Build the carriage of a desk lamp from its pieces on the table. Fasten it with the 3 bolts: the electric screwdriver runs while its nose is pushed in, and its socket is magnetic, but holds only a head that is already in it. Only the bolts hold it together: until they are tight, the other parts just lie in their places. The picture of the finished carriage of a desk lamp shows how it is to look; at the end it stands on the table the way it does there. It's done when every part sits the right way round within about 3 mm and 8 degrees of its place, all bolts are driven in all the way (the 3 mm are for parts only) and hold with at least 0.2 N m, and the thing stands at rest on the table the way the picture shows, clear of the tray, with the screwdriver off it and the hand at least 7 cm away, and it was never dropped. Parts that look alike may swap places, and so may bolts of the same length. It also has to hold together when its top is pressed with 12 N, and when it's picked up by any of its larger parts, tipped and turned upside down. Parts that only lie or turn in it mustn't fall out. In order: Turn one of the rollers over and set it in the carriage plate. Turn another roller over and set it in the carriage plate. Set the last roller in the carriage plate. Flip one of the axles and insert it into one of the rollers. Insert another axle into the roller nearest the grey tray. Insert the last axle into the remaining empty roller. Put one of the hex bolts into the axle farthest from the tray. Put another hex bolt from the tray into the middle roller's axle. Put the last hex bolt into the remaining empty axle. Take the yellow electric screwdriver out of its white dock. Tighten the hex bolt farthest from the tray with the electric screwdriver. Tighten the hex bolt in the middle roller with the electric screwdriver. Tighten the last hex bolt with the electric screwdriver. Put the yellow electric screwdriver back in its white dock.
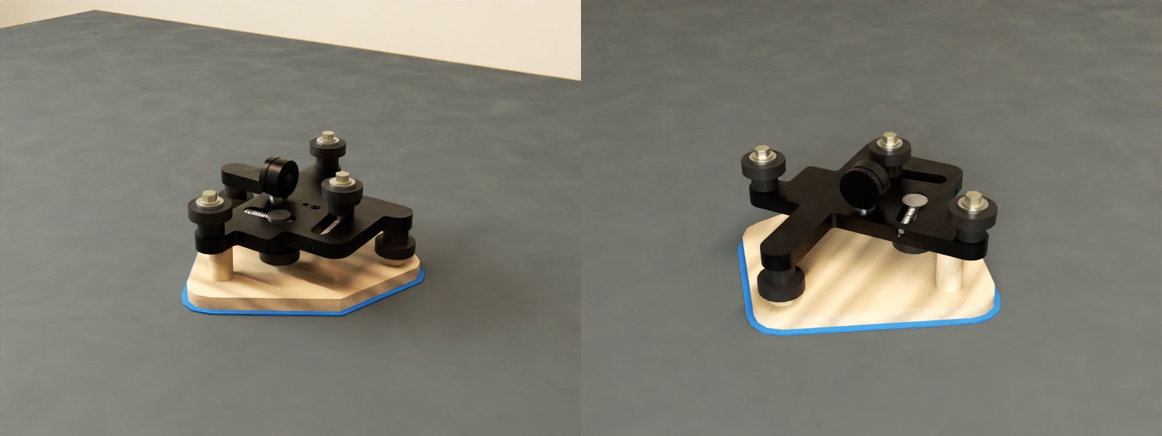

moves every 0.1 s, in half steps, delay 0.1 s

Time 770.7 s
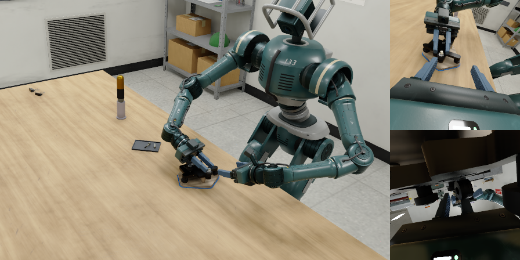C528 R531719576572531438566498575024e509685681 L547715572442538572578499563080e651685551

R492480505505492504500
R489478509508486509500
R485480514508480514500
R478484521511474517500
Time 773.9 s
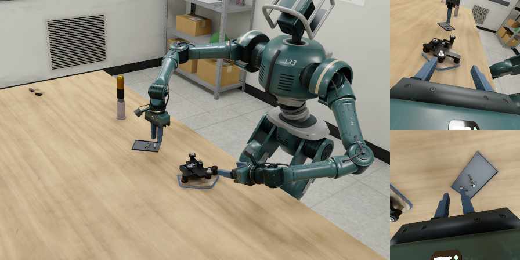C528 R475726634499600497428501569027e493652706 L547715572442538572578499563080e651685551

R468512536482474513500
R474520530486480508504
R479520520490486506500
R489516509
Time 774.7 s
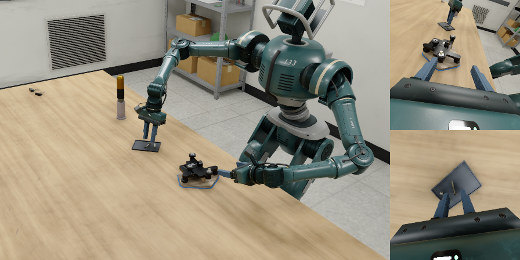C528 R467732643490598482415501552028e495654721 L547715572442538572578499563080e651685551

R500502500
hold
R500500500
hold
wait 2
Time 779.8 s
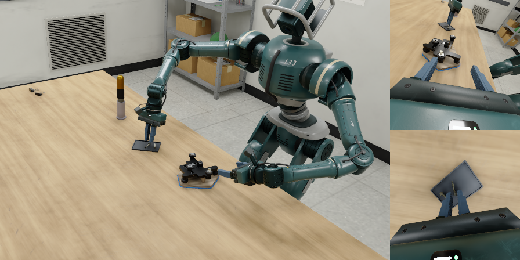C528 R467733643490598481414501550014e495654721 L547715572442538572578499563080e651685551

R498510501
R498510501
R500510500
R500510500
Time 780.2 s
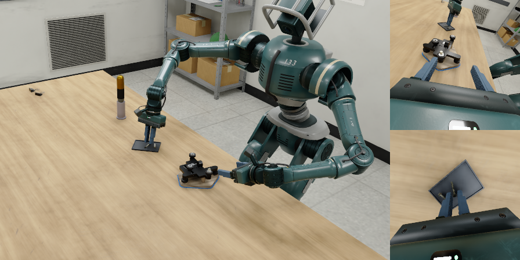C528 R466735643490598481413501550014e495655720 L547715572442538572578499563080e651685551

R500508500
R500508500
R500506500
R500506500
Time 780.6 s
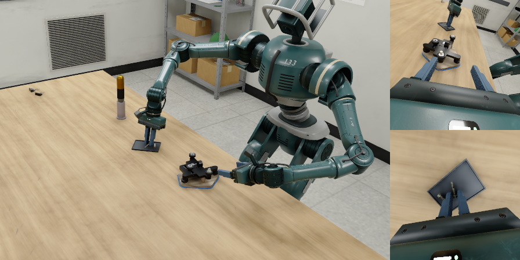C528 R466737643490598481413501550014e495656720 L547715572442538572578499563080e651685551

R501508502
R500500500
hold
hold
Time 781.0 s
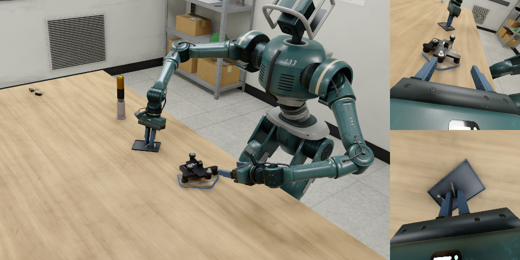C528 R466737643490598481413501550014e495656720 L547715572442538572578500563080e651685551

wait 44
R501498502
R501496502
R503494501
R506496501
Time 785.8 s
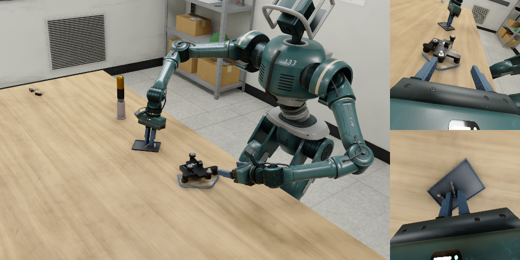C528 R467737643490598481413501550014e495656720 L547715572442538572578499563080e651685551

R506502501
R501506502
R500506500
R500506500
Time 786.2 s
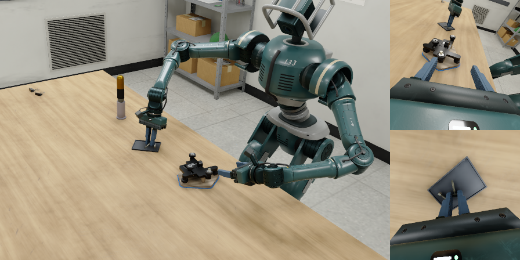C528 R467737643490598481413501550014e495656721 L547715572442538572578499563080e651685551

R500506500
R500500500
hold
hold
hold
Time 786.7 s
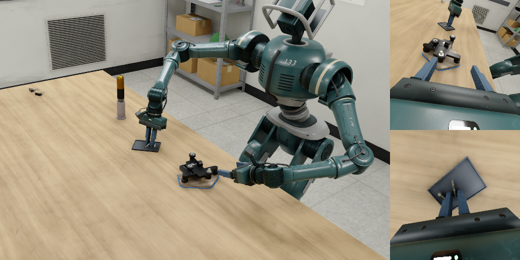C528 R467737643490598481413501550014e495656720 L547715572442538572578499563080e651685551

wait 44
R498500501
R497500502500500500486
hold
hold
hold
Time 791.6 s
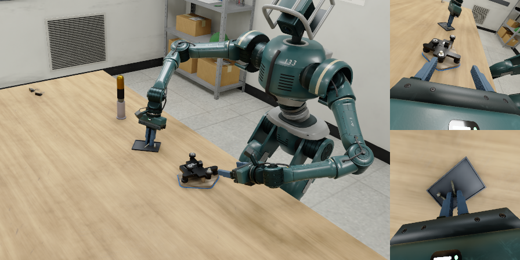C528 R467737644490598481413501550011e495656721 L547715572442538572578499563080e651685551

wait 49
R500498500503502498500
R500494500505506497500
R499488498508512495500
R499484498514518492500
R501480497516524488500
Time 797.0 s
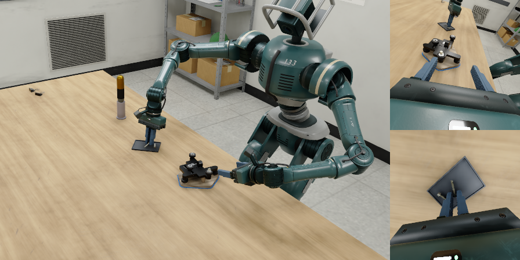C528 R467736644492599487417501555011e494655717 L547715572442538572578499563080e651685551

R504478495519528486500
R509476487520530483500
R513476480520530483500
R522480472519530481500
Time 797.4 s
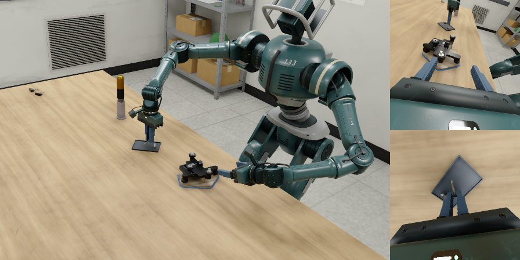C528 R468732643500600499428501569011e493654710 L547715572442538572578499563080e651685551

R528482466517530482500
R529484460516530480500
R530482458515532479500
R533484458512532478500
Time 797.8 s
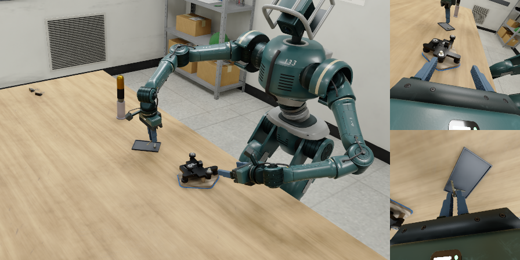C528 R473728636515598510445500583011e494654697 L547715572442538572578499563080e651685551

R533486458512530478500
R533486458511530476500
R530484458510530478500
R531484459507530477500
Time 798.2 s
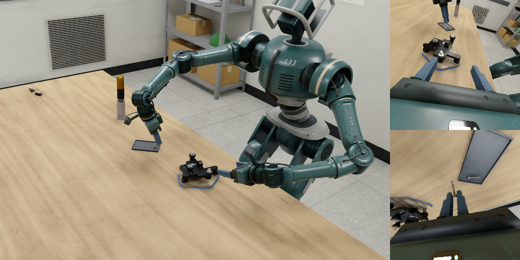C528 R480724627534593513465500594011e498657683 L547715572442538572578499563080e651685551

R533484458507530477500
R533486458506530475500
R533484455503530475500
R532484457503532475500
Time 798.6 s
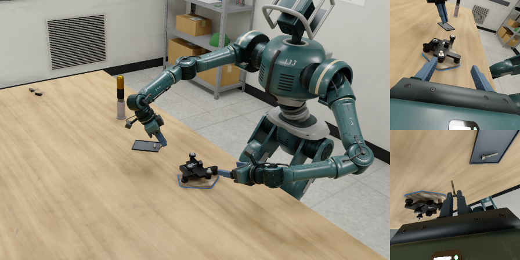C528 R486721618552585508487499599011e503659672 L547715572442538572578499563080e651685551

R533482458503532475500
R533484458501530476500
R533484458498530475500
R533484458497530476500
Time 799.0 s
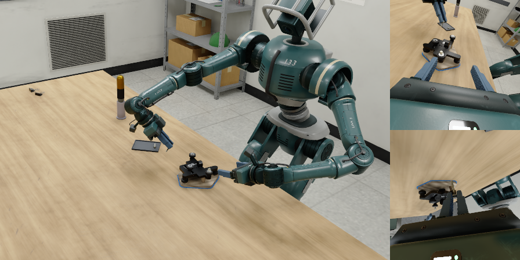C528 R493717609567574495509498600011e509662662 L547715572442538572578499563080e651685551

R531482459494532475500
R529484460494532475500
R528484459492532476500
R532484457492532476500
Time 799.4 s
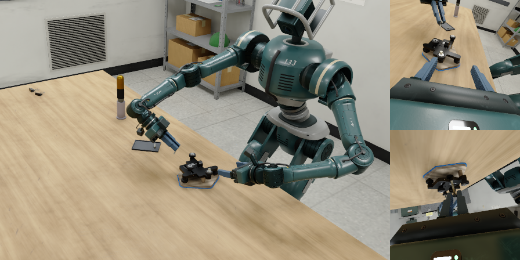C528 R500714600576560477531497595011e506665668 L547715572442538572578499563080e651685551

R533482458491532478500
R533484458488532477500
R531484459486530478500
R527490464488528481500e495526536
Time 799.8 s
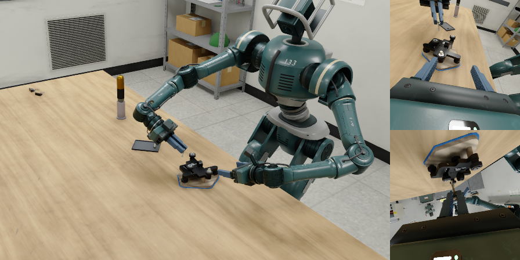C528 R507710591577545456551496586011e503671678 L547715572442538572578499563080e651685551

R521496470490524485500
R515506479494518490500
R510512486494510494500
R506512494496504498500
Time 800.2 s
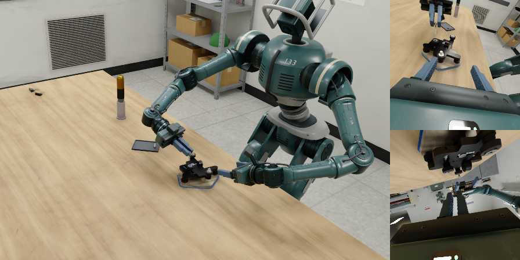C528 R512710584572533439565496575011e504677684 L547715572442538572578499563080e651685551

R503510498
hold
R500504500
hold
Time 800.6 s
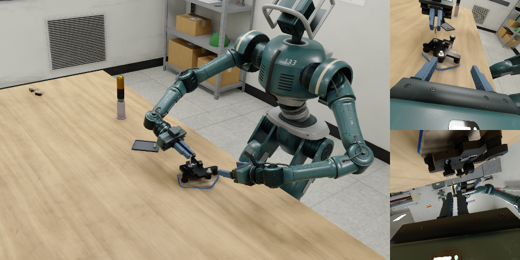C528 R513711584572531438566496575011e504678684 L547715572442538572578499563080e651685551

R500502500
hold
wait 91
R500502500497500502500
R502504499494500506500
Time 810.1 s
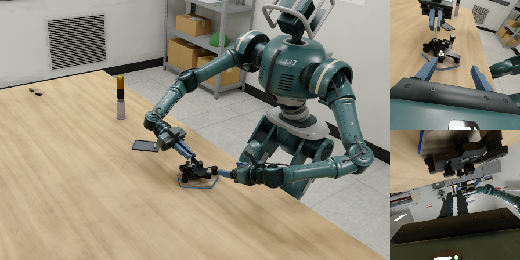C528 R513712584572531438566496575011e504678684 L547715572442538572578499563080e651685551

R502506499
R500506500497500502500
R500508500
R502508499500500500500
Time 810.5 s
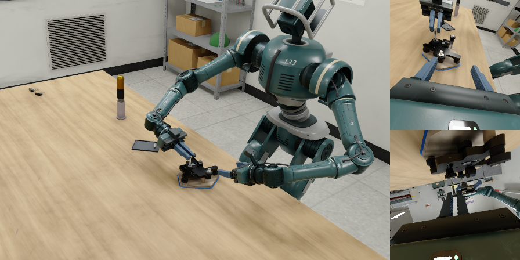C528 R513713583571531437566501575011e504679684 L547715572442538572578499563080e651685551

R502508499
R500508500
R500500500
hold
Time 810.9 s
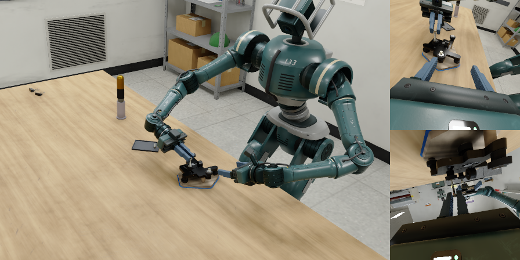C528 R513714583571531437566501575011e505680684 L547715572442538572578500563080e651685551

hold
hold
hold
hold
hold
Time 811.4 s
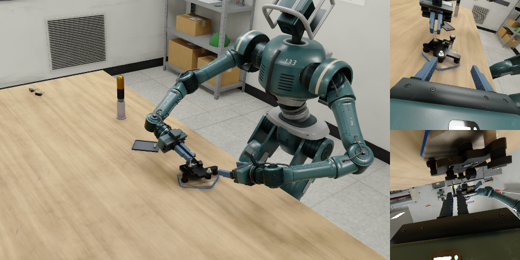C528 R513714583571531437566500575011e505680684 L547715572442538572578499563080e651685551

hold
hold
hold
hold
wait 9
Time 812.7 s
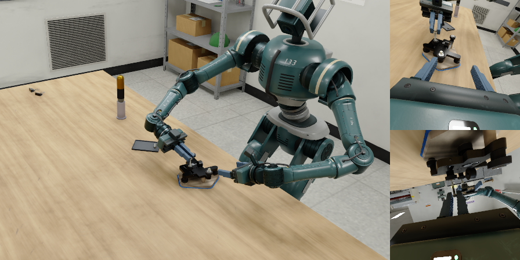C528 R513714583571531437566500575011e505680684 L547715572442538572578499563080e651685551

hold
hold
hold
hold
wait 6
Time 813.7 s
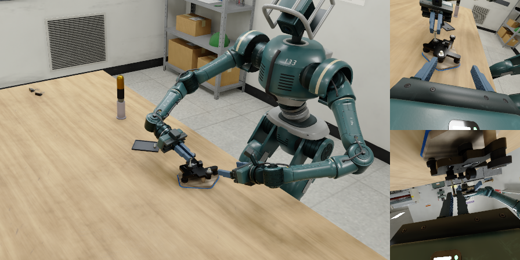C528 R513714583571531437566500575011e505680684 L547715572442538572578499563080e651685551

hold
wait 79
R500496500
R499494503
R499492503
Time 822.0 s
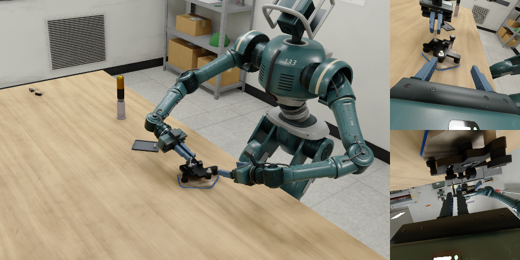C528 R513713583571531437566500575011e505680684 L547715572442538572578499563080e651685551

R499492503
R500496500
R500504500
R502508499
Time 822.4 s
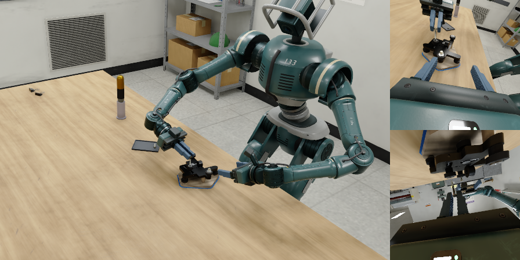C528 R513712584571532437566500575011e504679685 L547715572442538572578499563080e651685551

R500508500
R500508500
R500508500
R500500500
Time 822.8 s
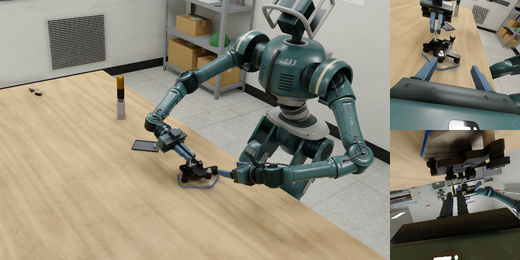C528 R513714584571531437566500575011e505680684 L547715572442538572578499563080e651685551

hold
hold
hold
hold
hold
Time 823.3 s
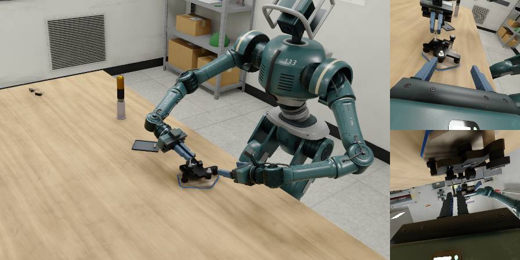C528 R513714584571531437566500575011e505680684 L547715572442538572578499563080e651685551

hold
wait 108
R502494499
R502490499
R500490500
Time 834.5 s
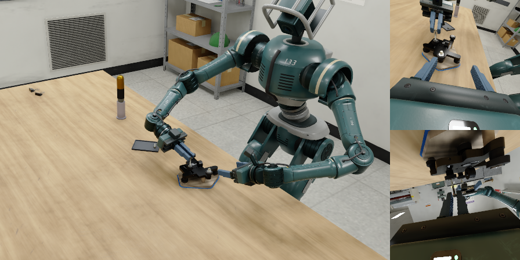C528 R513713584571531437566500575011e505680684 L547715572442538572578499563080e651685551

hold
R499500498
R499506498
R502508499
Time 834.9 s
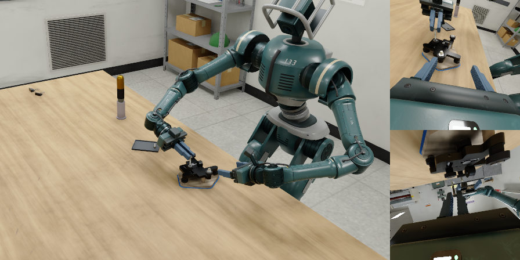C528 R513713583571531437566500575011e504679685 L547715572442538572578499563080e651685551

R502508499
R500508500
R500510500
R498510501
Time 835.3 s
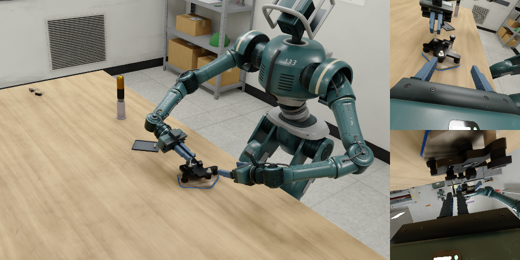C528 R513714583571531437566500575011e505680684 L547715572442538572578499563080e651685551

R500496500
hold
hold
hold
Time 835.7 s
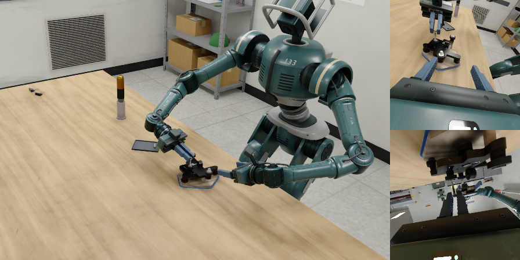C528 R513714583571532437566500575011e505680684 L547715572442538572578499563080e651685551

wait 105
R500496500
R500492500
R498492501
R498494501
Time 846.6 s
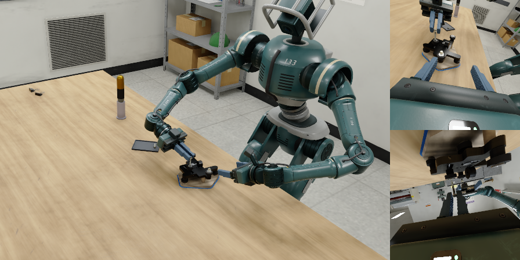C528 R513713583571532437566500575011e505680684 L547715572442538572578499563080e651685551

hold
R502502499
R502506499
R500508500
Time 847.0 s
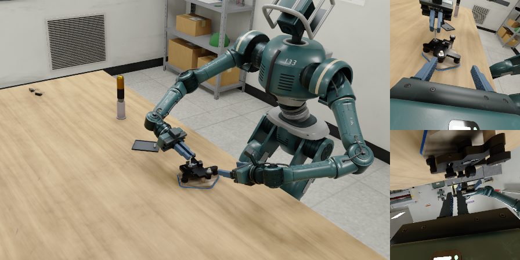C528 R513713583571531437566500575011e504679684 L547715572442538572578499563080e651685551

R498508501
R500510500
R500510500
R498510501
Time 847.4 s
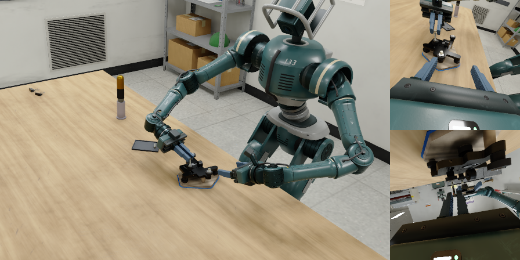C528 R513715583571531437566500575011e505680684 L547715572442538572578499563080e651685551

R498510501
R500510500
R500510500
R500510500
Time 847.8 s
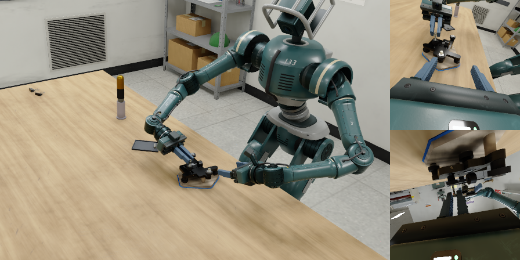C528 R513717584571531437566500575011e506681683 L547715572442538572578499563080e651685551

R500510500
R499508498
R499508498
R500508500
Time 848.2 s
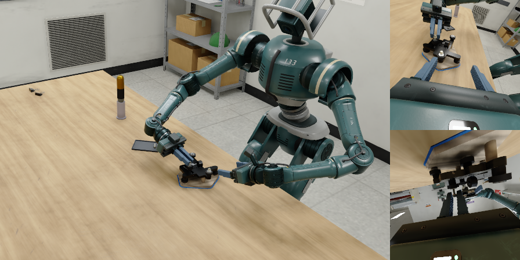C528 R512719583571531437566500575011e506682682 L547715572442538572578499563080e651685551

hold
R500502500
hold
hold
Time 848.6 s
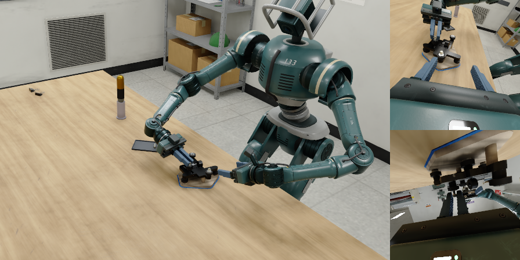C528 R512720583571531437566500575011e507682682 L547715572442538572578499563080e651685551

hold
hold
hold
hold
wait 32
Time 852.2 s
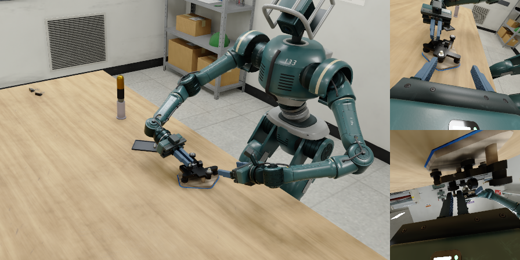C528 R512720583571531437566500575011e507682682 L547715572442538572578499563080e651685551

hold
hold
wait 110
R500500500500500500515
R500500500500500500513
